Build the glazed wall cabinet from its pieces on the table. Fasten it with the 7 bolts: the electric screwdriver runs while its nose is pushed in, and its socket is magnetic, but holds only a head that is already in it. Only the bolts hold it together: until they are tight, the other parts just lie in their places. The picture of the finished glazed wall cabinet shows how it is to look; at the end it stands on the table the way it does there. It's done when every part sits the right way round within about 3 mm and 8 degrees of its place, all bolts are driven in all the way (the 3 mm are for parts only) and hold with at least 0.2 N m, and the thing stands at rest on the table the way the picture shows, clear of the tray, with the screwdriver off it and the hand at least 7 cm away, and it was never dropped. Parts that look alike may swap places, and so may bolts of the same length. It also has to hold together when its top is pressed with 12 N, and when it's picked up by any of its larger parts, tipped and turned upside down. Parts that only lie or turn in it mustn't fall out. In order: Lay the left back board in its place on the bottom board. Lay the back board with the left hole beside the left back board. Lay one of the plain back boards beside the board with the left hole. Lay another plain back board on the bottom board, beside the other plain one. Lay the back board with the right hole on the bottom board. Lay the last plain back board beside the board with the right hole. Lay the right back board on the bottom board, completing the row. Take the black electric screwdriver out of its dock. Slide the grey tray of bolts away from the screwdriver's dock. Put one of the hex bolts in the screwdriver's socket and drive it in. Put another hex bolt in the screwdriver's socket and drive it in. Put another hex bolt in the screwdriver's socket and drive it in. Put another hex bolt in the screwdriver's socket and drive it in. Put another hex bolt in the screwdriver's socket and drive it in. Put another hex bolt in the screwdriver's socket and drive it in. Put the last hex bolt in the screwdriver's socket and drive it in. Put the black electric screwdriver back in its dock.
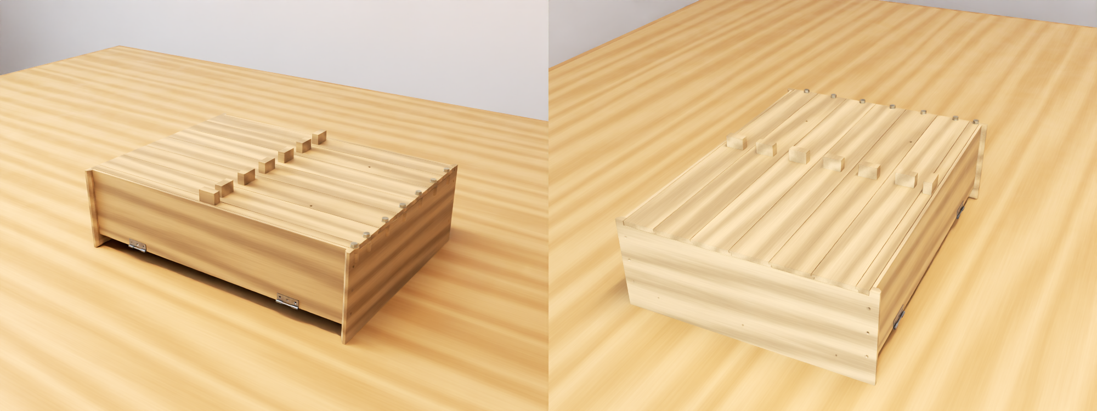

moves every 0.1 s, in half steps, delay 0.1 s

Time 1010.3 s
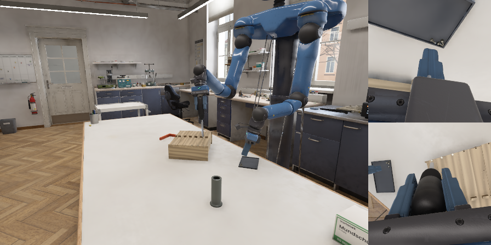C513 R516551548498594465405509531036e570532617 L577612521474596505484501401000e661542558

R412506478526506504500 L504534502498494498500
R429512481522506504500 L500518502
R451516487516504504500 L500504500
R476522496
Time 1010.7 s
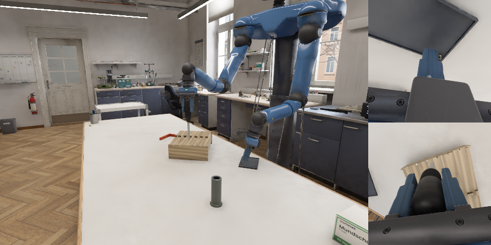C513 R500555544495598481406502535036e559522607 L578617521475597504487500401000e661542557

R494524501
R502514504500500502500
hold
hold
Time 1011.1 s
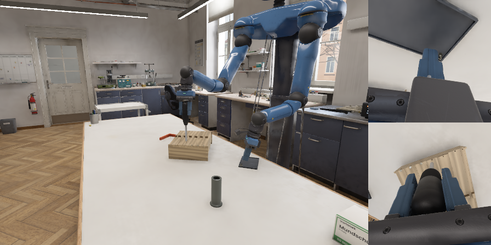C513 R499558544494598482406500535036e560522607 L578617521475597504487500401000e661542557

hold
hold
hold
hold
hold
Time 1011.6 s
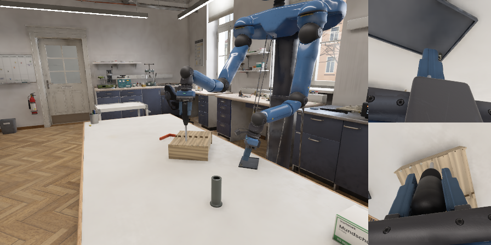C513 R499558544494598482406501535036e560522607 L578617521475597504487500401000e661542557

hold
hold
hold
hold
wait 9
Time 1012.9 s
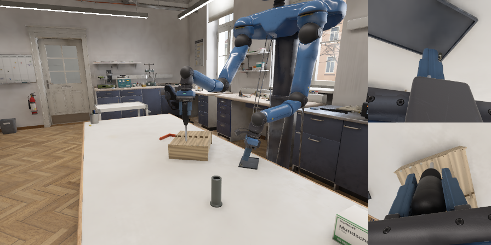C513 R499558544494598482406501535036e560522607 L578617521475597504487500401000e661542557

hold
hold
hold
hold
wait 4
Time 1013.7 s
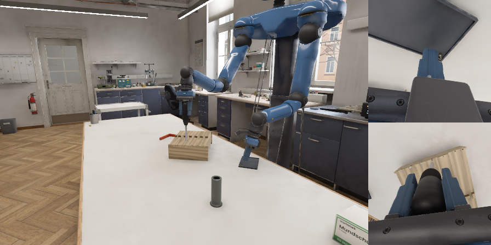C513 R499558544494598482406501535036e560522607 L578617521475597504487500401000e661542557

hold
hold
hold
hold
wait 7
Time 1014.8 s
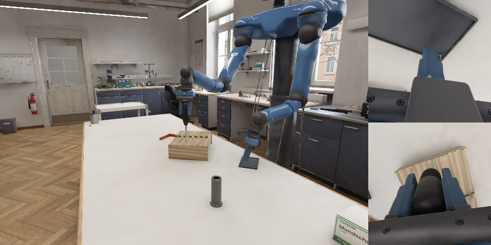C513 R499558544494598482406501535036e560522607 L578617521475597504487500401000e661542557

hold
hold
hold
hold
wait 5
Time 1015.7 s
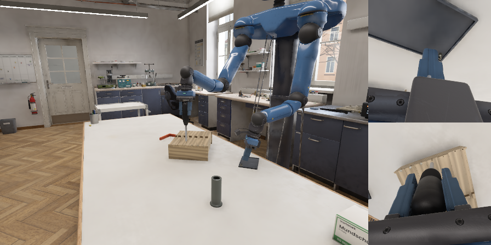C513 R499558544494598482406501535036e560522607 L578617521475597504487500401000e661542557

hold
hold
hold
hold
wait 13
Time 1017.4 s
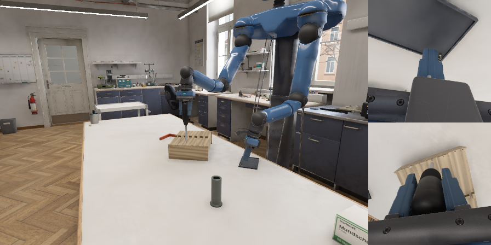C513 R499558544494598482406501535036e560522607 L578617521475597504487500401000e661542557

hold
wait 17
R500498500
R500500498
R498502496
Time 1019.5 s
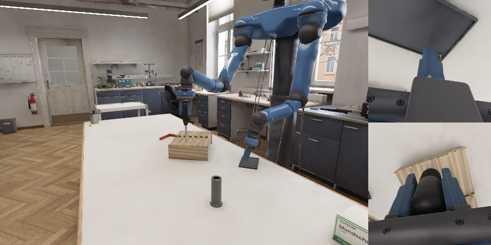C513 R499559544494598482406501535036e559522607 L578617521475597504487500401000e661542557

R498504496
R498504496
R498504498
R500502500
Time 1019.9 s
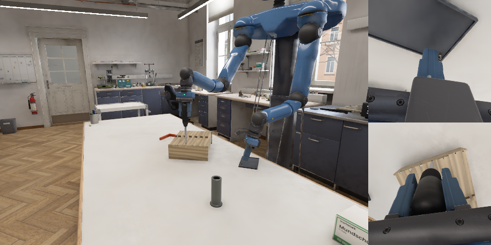C513 R498560543494598482406501535036e559521606 L578617521475597504487500401000e661542557

R502500502
R502500500
R502502498
hold
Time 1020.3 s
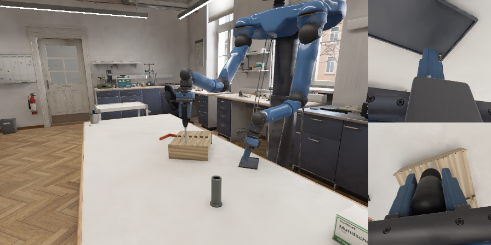C513 R498561543494598482406500535036e559521606 L578617521475597504487500401000e661542557

R500504500
hold
R500502500
hold
hold
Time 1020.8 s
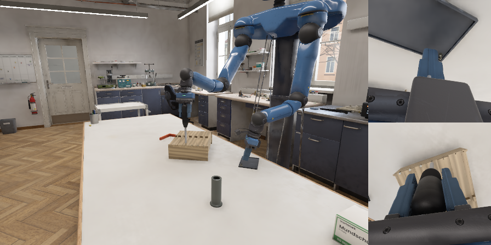C513 R498561543494598482406500535036e559521606 L578617521475597504487500401000e661542557

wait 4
R500500500
R500498502
R500496502
R500494500
R498496498
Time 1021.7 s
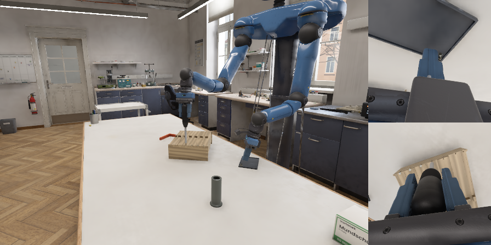C513 R498561543494598482406501535036e559522606 L578617521475597504487500401000e661542557

R498496496
R500498498
R500500498500500500500
R500502500
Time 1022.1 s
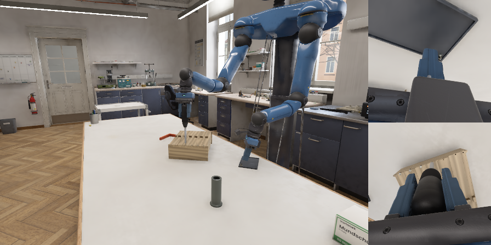C513 R498561542494598482406501535036e559521606 L578617521475597504487500401000e661542557

R500502500
hold
hold
hold
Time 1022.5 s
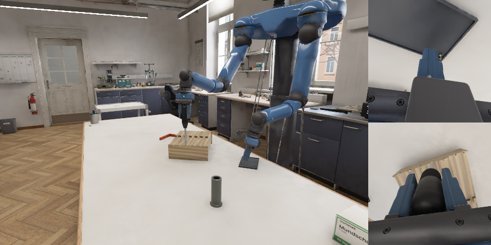C513 R498562542494598482406501535036e559521606 L578617521475597504487500401000e661542557

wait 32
R502498500
hold
hold
R502498500
R500500500
hold
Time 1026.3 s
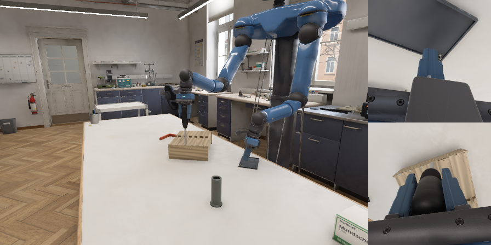C513 R498562542494598482406501535036e559521606 L578617521475597504487500401000e661542557

R500500502
R502500502
R502502502
hold
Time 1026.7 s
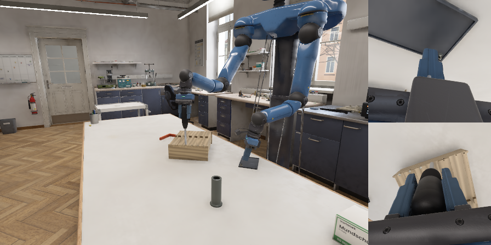C513 R498562542494598482406501535036e559521606 L578617521475597504487500401000e661542557

hold
hold
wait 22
R502502502
hold
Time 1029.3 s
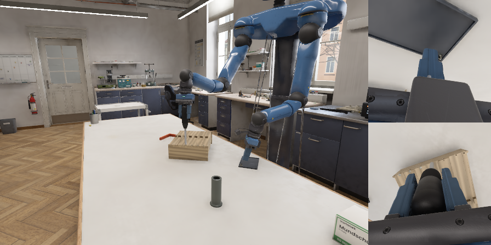C513 R498562542494598482406501535036e559521606 L578617521475597504487500401000e661542557

R500502502
R498502504
hold
R496500500
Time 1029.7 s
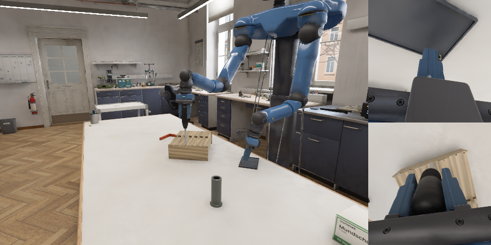C513 R498562543494598481406501535036e559522607 L578617521475597504487500401000e661542557

hold
R498500498
hold
R500500500
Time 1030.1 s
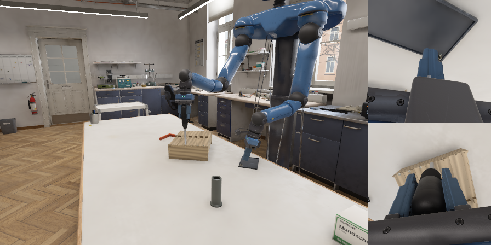C513 R497562542495598482406501535036e559521606 L578617521475597504487500401000e661542557

hold
hold
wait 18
R500504500
R500510500
